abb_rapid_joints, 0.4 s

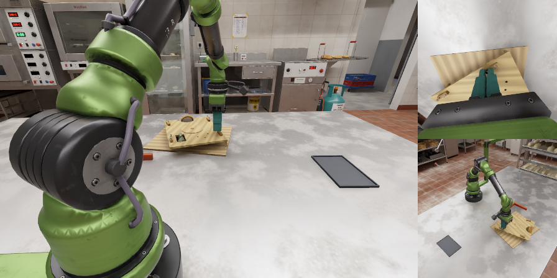R joints 29 42 14 83 -29 66 -113, 467 -171 60, 0 0 -100, -99 14 0, 6. Camera -174 -122 314, 90 -2 -43, -3 -100 -1
MoveAbsJ [29.2,42.2,13.8,82.9,-29.2,65.9,-112.6], vmax, fine, tool0;
g_MoveTo 6.1;

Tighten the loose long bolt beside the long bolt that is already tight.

MoveAbsJ [23.9,42.1,6.0,82.0,-23.1,65.6,-80.9], vmax, fine, tool0;
g_MoveTo 4.9;
